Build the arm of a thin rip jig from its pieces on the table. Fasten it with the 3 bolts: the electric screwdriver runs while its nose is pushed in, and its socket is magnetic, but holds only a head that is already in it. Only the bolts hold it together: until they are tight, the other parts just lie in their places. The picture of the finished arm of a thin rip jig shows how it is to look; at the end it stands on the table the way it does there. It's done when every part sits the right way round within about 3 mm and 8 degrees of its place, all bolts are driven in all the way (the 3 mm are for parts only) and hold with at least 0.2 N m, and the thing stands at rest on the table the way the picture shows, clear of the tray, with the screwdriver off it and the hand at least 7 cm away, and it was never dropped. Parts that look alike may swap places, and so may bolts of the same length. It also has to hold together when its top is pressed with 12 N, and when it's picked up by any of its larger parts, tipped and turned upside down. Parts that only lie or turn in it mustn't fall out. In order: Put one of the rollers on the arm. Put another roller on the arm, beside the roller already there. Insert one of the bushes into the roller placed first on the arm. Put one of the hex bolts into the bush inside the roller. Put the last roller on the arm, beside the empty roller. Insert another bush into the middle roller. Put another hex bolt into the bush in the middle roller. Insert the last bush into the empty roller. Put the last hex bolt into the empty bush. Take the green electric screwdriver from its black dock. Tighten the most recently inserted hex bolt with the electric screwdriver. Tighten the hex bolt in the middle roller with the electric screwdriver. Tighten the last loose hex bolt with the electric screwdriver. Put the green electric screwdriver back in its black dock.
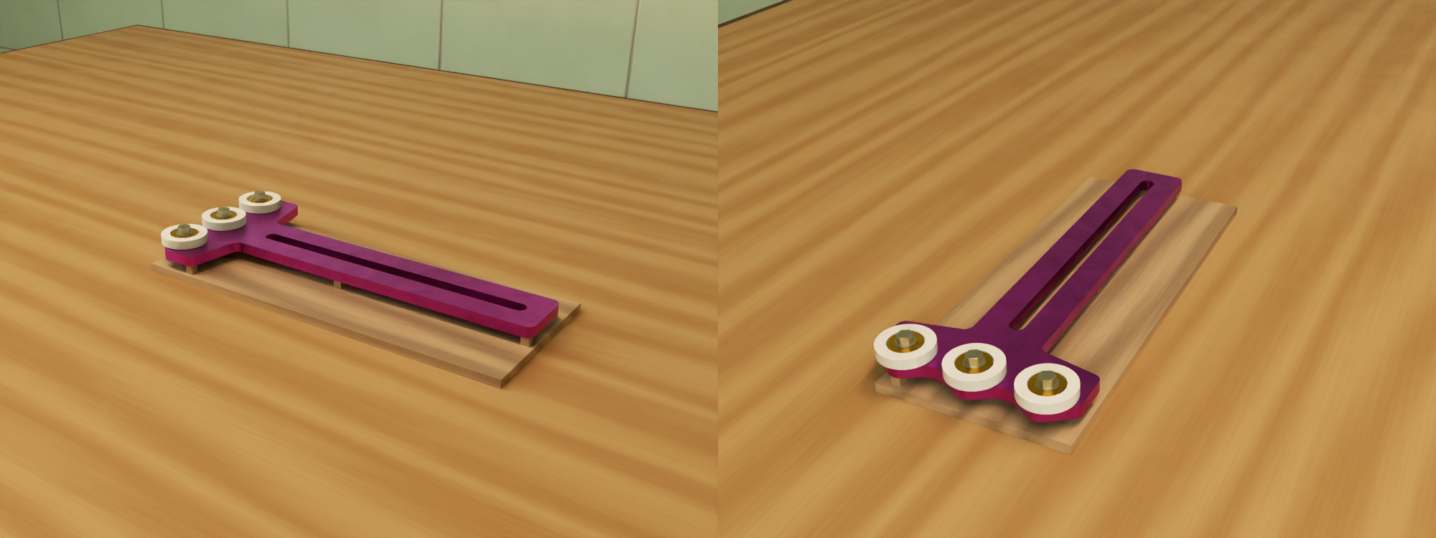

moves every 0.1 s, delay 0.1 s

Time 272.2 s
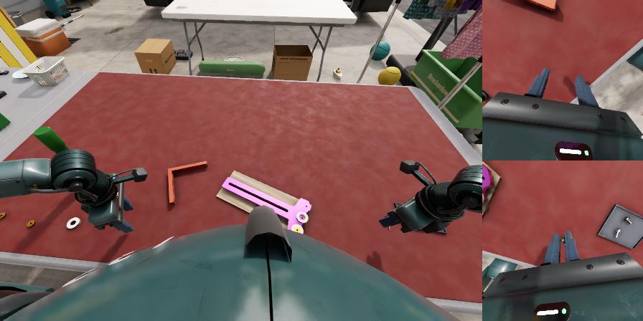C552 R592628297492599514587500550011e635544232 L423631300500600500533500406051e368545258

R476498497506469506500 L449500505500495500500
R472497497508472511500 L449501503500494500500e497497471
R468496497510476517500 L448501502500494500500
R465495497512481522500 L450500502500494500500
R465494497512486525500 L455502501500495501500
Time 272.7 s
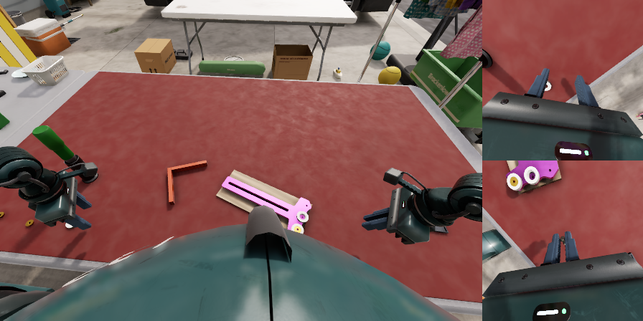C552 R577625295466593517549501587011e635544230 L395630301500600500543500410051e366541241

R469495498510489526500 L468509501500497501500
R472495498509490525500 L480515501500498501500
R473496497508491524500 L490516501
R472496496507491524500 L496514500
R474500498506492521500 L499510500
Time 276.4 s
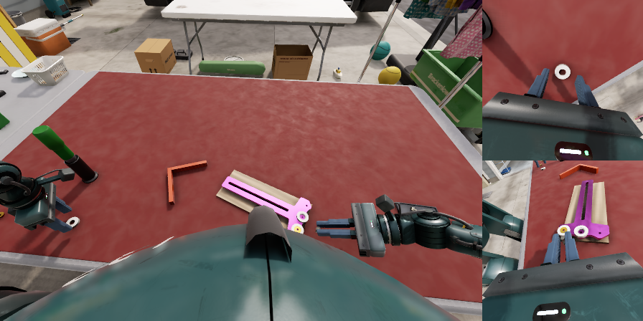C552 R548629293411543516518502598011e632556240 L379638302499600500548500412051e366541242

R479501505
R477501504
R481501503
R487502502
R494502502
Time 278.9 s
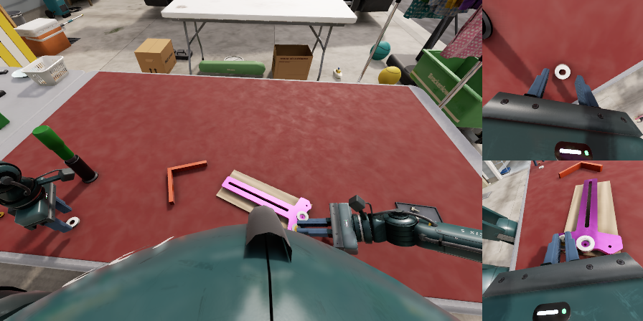C552 R537635296411542516518502598011e629564248 L379638302499600500548500412051e366541242

hold
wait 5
R501502500
hold
R501502501
hold
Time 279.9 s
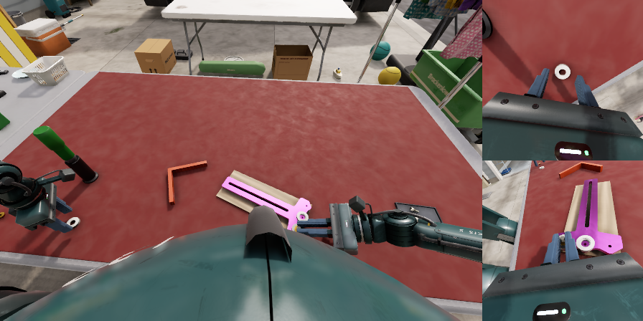C552 R538635296411542515518502598011e629564248 L379638302499600500548500412051e366541242

R500502502
hold
R499502501
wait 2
R499502500
hold
R500502499
hold
R501502499
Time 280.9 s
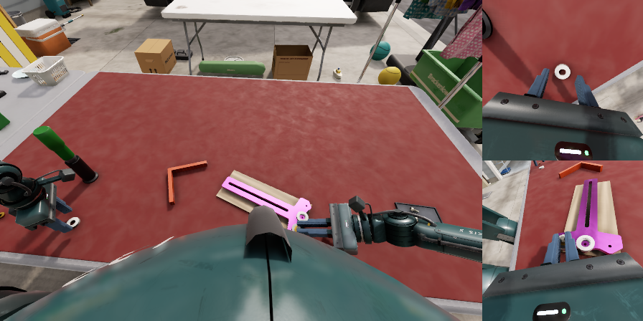C552 R538635296411542516518502598011e629564248 L379638302499600500548500412051e366541242

hold
hold
R500502500
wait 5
R500502500500500499514
R500500500500500499510
hold
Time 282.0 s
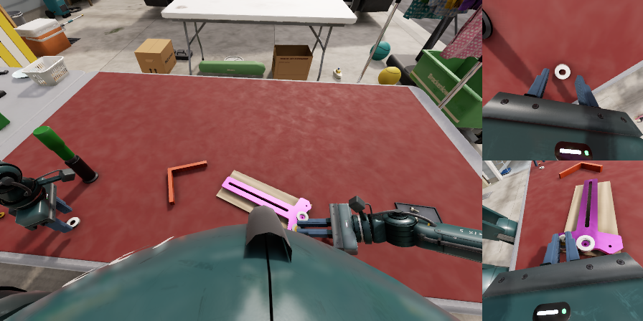C552 R538635296411542516518501598017e629564248 L379638302499600500548500412051e366541242

R500499500500500500500
hold
hold
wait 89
L500502500500500500490
L500507500
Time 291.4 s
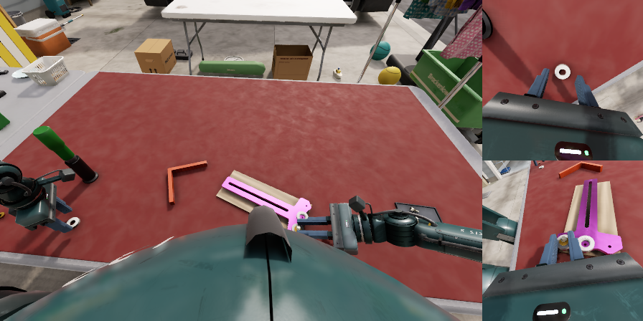C552 R538635296411542516518501598021e629563248 L379638302499600500548500412051e366541242

L500511500
L500511500
L500509501
L500507500
L500504500
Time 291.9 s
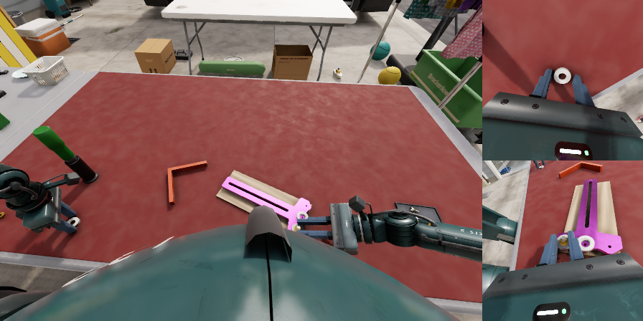C552 R538635296411543516518501598021e629563248 L379643302499600500548500412041e366542245

L500502500
hold
hold
hold
hold
hold
hold
R500500500
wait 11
L500500500
L500498500
hold
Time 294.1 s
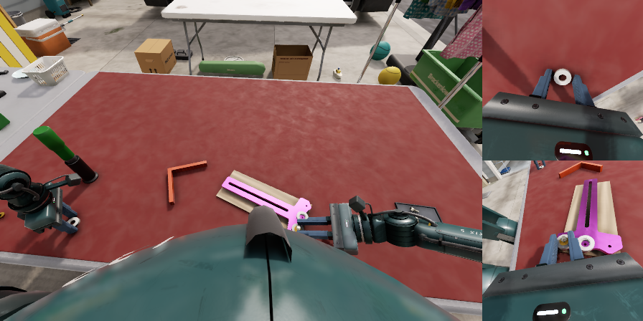C552 R538635296411543516518501598021e629563248 L379644302499600499548500412041e366542245

L500498500
hold
hold
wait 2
L500500500500500500479
hold
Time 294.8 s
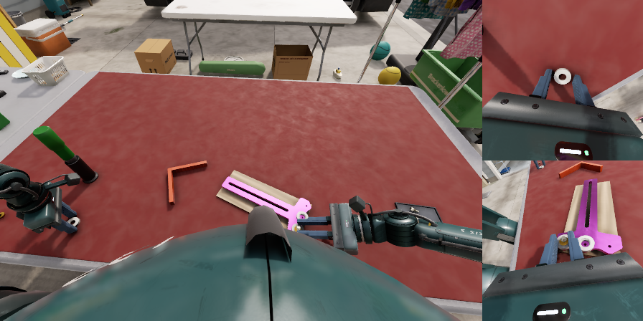C552 R538635296411543516518501598021e629563248 L379643302499600500548500412041e366542245

hold
hold
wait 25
R500499500 L500499500
R501491499 L500491501
R502481500500500501528 L501481501501500499500e499499487
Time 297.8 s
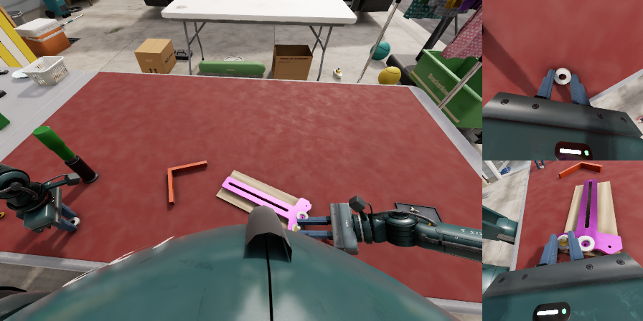C552 R538634296411543516518501598021e629563248 L379643302499600500548500412031e366542245

R500470508501499505500 L509472502502501497500
R495464516502498509500 L520468503503502494500
R484464526503497514500 L535474506505505489500
R474469533503496517500e487516527 L547484508507507484500
R470472537503496518500 L552490510508507483500e500504499
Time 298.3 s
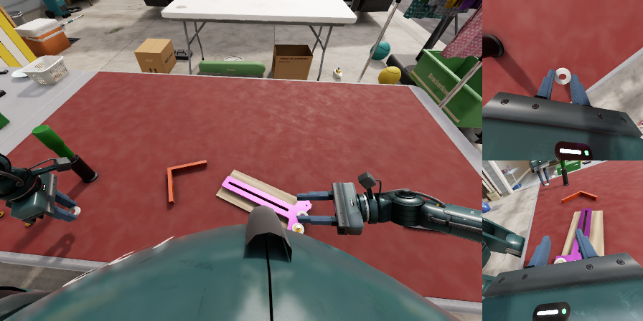C552 R533617304405527514514501599049e630560249 L391628304512599506543500410031e366539237

R470473537503497518500 L554492509507507482500
R473478529502498515500e479519526 L555491509507507481500
R477484521501498511500 L555490510507507481500
R481493512501499506500 L554491510506507481500
R485500504 L553492509505507481500
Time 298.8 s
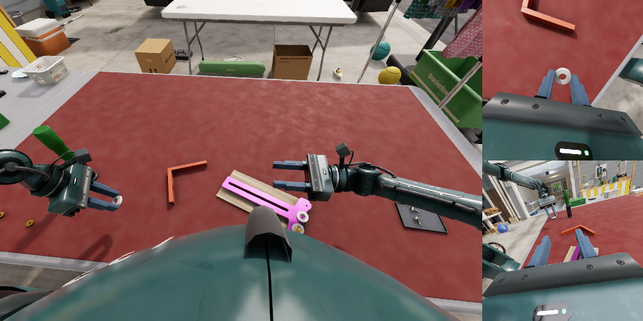C552 R519606320400501508508501600049e619571264 L420623309545588515531500405031e366540240

R491500501 L555490509505508481500
L555489508505508481500
L554489508504507481500
L552490508504507481500e507506534
L552489508503507480500
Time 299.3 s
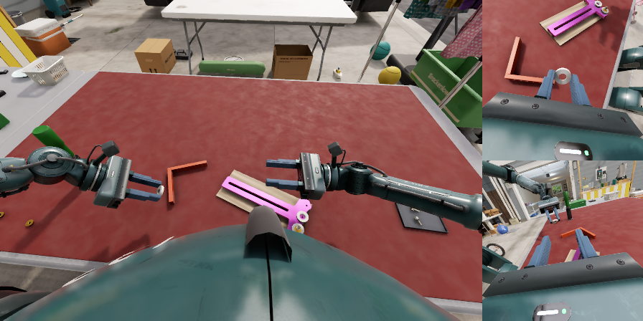C552 R516606320400500509509500600049e617573266 L449618314574565513517500401031e367544254

L551489509503507480500
R500501500 L551490508502507480500e515520536
L551488507502507480500
L553487507501507481500
L554487505500507481500
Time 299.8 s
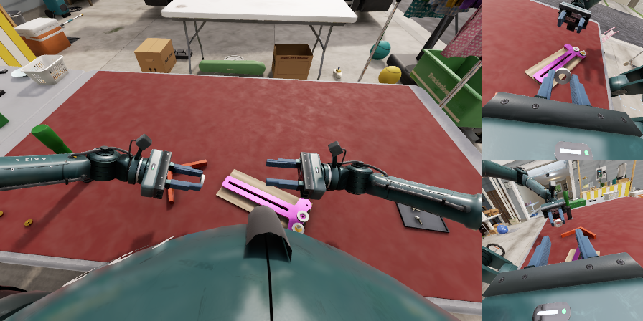C552 R516605320400500509509500600049e617573266 L477611318594534503503500400031e375552273

L551488505500506481500
L547488504500506482500
L540491503499505485500
L533494502499503490500e526519515
L524497501500501495500
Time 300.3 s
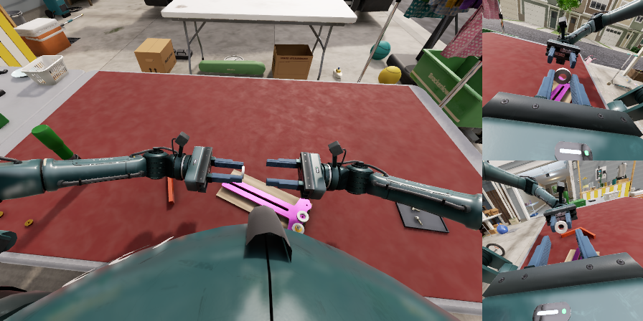C552 R516605320400500509509500600049e617573266 L503606320600503491491500400031e390570287

L516499499
L508501499500500500500
L502500499
hold
hold
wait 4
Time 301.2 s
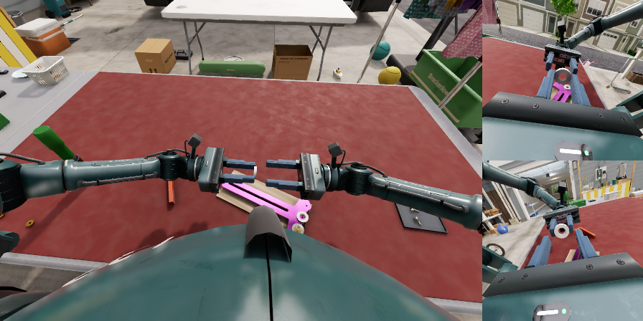C552 R516606320400500509509500600049e617573266 L509606320600501491491501400031e395574290

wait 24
R497500500500500500489
R490500500
R485501499
R486501500
R491500500
R496500500
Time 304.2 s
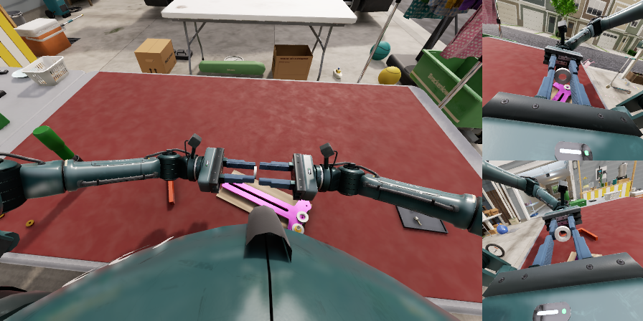C552 R511606320400500509509500600038e615575268 L509606320600501491491501400031e395574290

R499500500
hold
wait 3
R499500500
R498500500
R498500500
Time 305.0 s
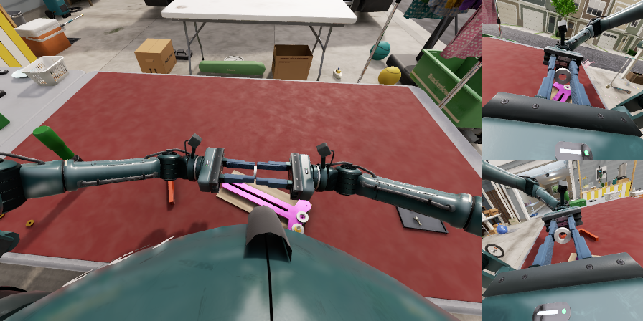C552 R509606320400500509509500600038e614575268 L509606320600501491491501400031e395574290

R498501500
R498501500
R498500501
R497500501
R500500500
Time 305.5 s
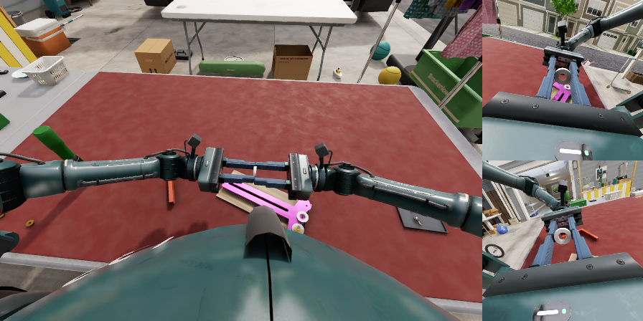C552 R508606320400500509509500600038e614576269 L508606320600501491491501400031e395574290

hold
hold
L500500500
hold
hold
hold
hold
R500500500500500500483
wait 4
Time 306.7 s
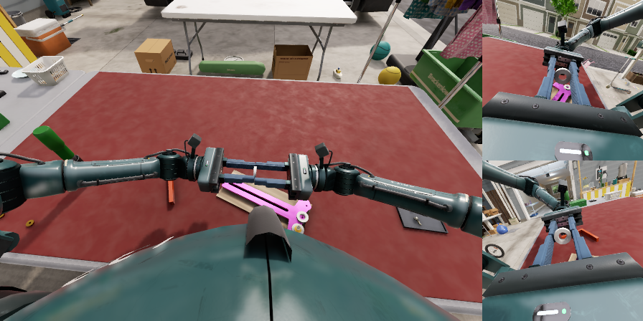C552 R509606320400500509509500600033e614576268 L509606320600501491491501400031e395574290

hold
hold
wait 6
L500500500500500500515
L500500500500500500507
hold
